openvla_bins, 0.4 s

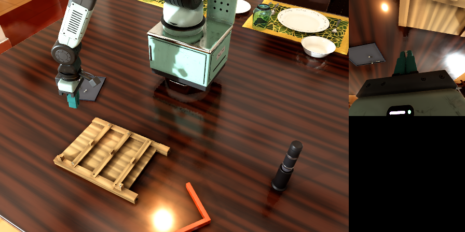R -347 -45 1055, -14 68 72, -14 70 -70, 6. Camera 813, 0 -70 -71

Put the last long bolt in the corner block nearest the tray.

123 149 103 119 185 130 0
